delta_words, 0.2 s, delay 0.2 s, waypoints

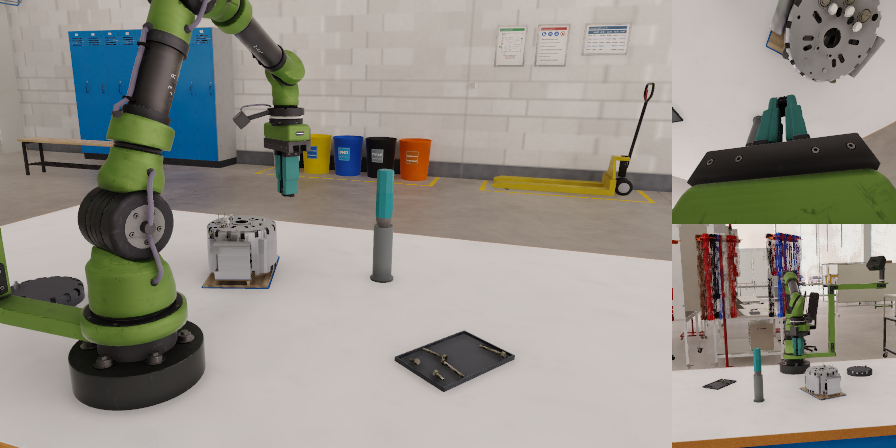R -93 194 992, 1 100 1, -59 0 81, 11. Camera 383, 0 26 97, 100 -1 0

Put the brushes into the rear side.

R left 38 up 6 away 15 cw 17 close 11
